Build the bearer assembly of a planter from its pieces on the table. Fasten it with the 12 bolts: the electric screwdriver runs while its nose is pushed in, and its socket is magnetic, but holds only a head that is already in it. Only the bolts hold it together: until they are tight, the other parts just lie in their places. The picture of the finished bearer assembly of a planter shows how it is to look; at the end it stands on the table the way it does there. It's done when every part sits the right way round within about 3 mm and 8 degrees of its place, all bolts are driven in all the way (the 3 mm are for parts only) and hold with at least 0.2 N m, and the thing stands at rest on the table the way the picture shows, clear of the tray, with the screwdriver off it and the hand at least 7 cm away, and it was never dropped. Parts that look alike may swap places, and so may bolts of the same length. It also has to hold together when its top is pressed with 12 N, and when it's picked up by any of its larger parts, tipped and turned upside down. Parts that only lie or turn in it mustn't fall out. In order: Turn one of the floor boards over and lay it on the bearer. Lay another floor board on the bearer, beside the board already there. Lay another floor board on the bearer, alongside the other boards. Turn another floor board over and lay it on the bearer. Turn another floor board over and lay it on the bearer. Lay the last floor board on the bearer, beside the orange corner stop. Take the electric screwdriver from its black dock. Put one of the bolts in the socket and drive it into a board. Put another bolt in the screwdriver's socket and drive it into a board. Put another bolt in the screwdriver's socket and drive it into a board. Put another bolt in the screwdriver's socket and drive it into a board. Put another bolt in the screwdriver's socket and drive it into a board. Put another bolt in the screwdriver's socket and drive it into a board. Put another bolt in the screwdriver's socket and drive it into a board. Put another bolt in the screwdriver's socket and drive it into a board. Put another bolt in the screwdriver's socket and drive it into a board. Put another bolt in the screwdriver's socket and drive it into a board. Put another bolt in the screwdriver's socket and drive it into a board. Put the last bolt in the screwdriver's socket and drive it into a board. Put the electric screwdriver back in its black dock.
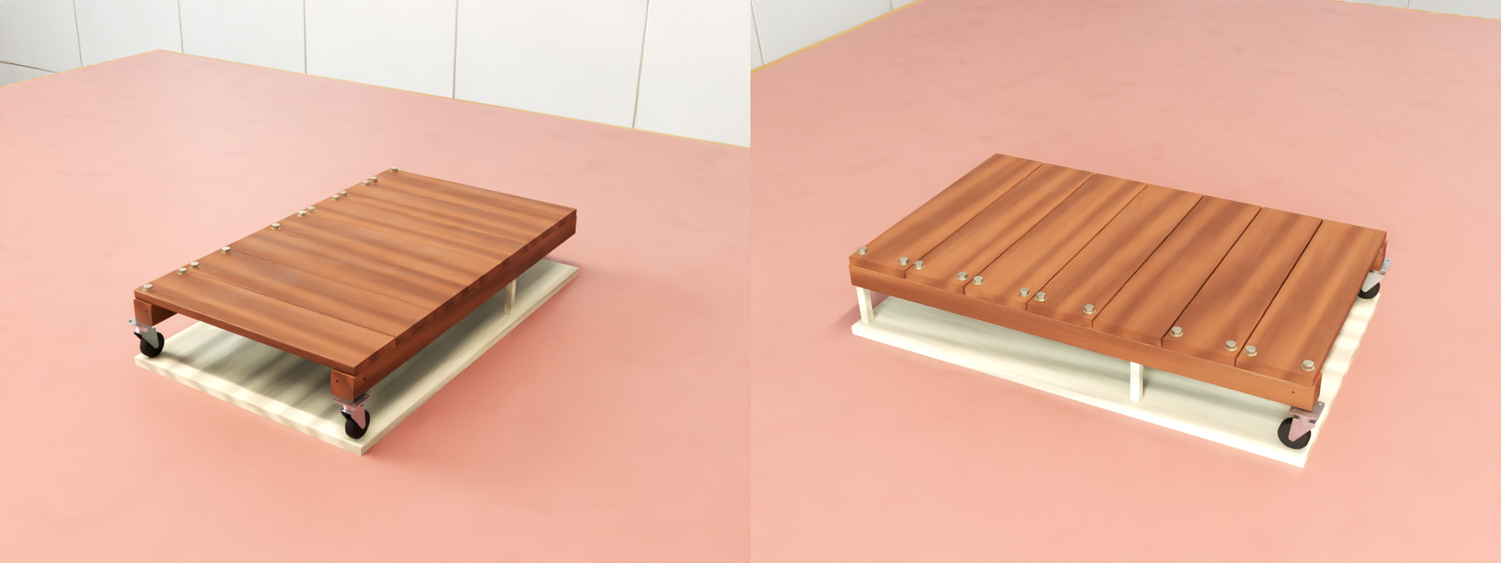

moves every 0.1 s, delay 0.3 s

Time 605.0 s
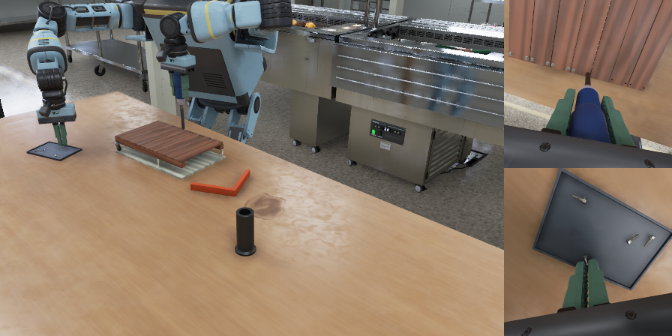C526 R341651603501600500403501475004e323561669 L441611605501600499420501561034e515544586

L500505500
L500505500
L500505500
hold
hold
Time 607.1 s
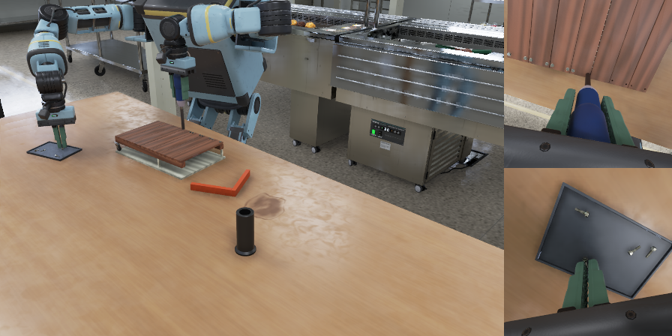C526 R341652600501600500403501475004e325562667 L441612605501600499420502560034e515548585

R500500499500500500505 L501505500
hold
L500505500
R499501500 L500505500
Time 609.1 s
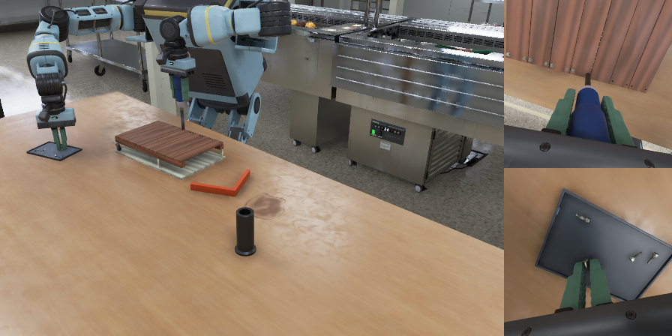C526 R342653598501600500403501475008e326564665 L441613605501600499420502560034e515549585

hold
L500505500
R499501500500500500497
L500506500
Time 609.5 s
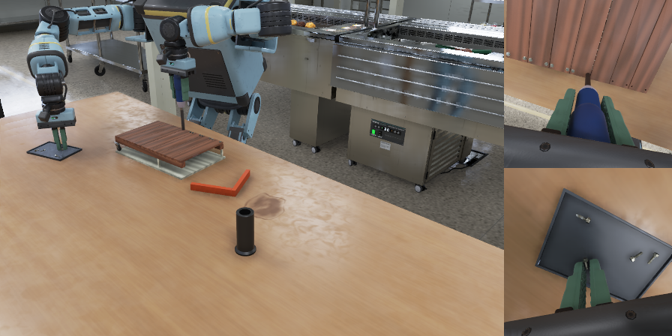C526 R342653598501600500403501475002e326564665 L441613605501600499420501560034e515549585

R500501500
R500501500500500500504
hold
R500500500
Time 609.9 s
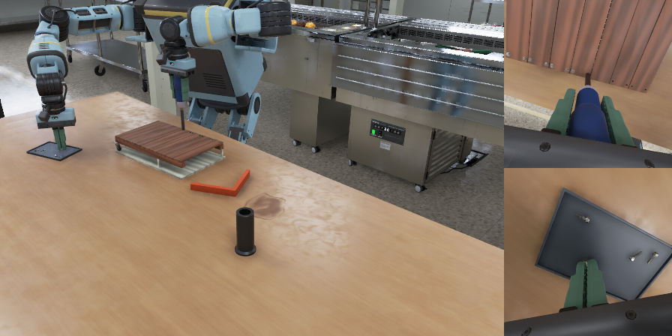C526 R341653598500600500403500475002e326564665 L441613605501600499420502560034e515549585

R500498500
R500494499
R499488499 L500505500
R499482499
R499479500
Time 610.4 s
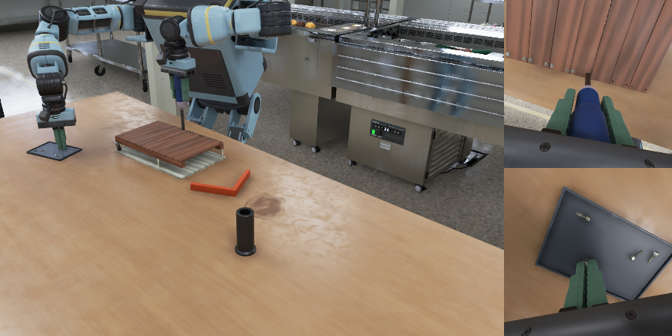C526 R342653599500600500403500475002e326563666 L441613605501600499420502560034e515549585

R500479500
R500487500
R500495499 L500506500
hold
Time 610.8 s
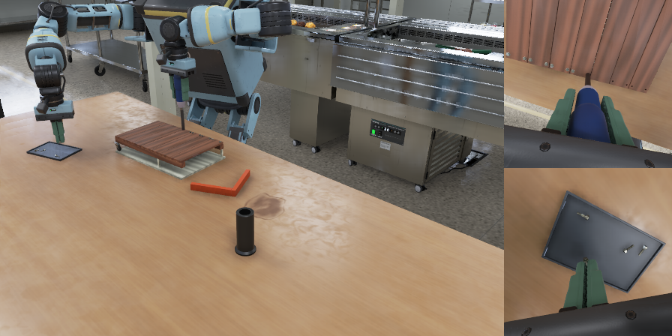C526 R341645598500600499403500475002e325560667 L441613605501600499420502560034e515549585

hold
hold
hold
hold
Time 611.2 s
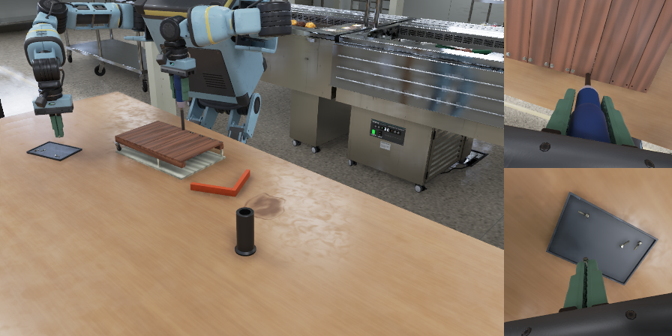C526 R341642599500600500403500475002e324558668 L441613605501600499420502560034e515549585

L500505500
R499497501 L499501500501500499500
R499492501 L497496499501500497500
R508491503501494494500 L493495498502500493500
R521495505502486486500 L489497498502500489500
R528498506502482482500 L485497498502501486500
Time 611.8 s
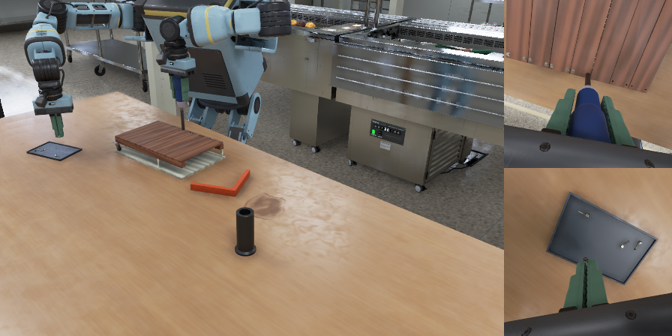C526 R341641599500600500403500475002e324558668 L441613605502600499420502560034e514549585

R530500507501482481500 L483499497503501484500
R530499507499483480500 L483502497503500484500
R530497507497483480500 L484503497503500484500
R530495506495484480500 L486503498502500487500
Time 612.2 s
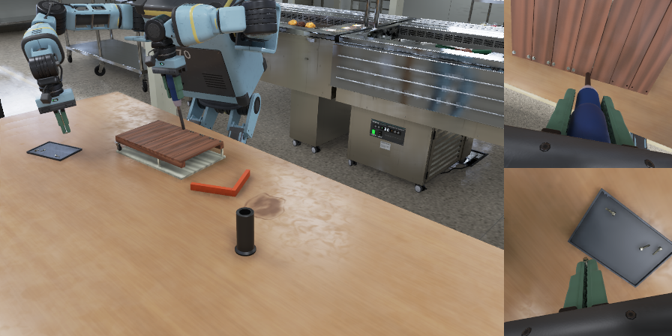C526 R349639600517599504410517459002e323560670 L437612604518598503422513561034e502547585

R530493504494485480500 L489502499501500491500
R530492504493486479500e499516503 L494501500501500495500e485498505
R530493504491486479500 L498498500
R530494503489488479500 L499492499499500502500e502485503
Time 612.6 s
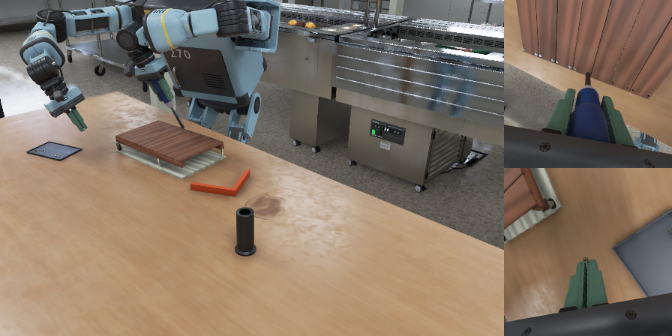C526 R362637603544590507432538437002e321567672 L430613603541591507427528562034e483549587

R530494502488490479500 L499486500499500505500
R528492501487492480500 L496477500499500506500
R527491500486493480500 L493470499499500506500e507482504
R525489498485495481500 L486465497498500509500
